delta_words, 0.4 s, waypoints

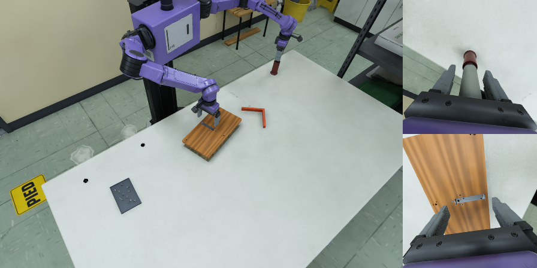R 38 975 844, 0 100 0, -80 0 60, 94. L 490 953 1349, 0 100 0, -46 0 -89, 62. Base. Camera 1088, 0 79 61, 100 0 0

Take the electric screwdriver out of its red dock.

R right 0 L down 2 away 1 tipaway 0 close 62 B500500500
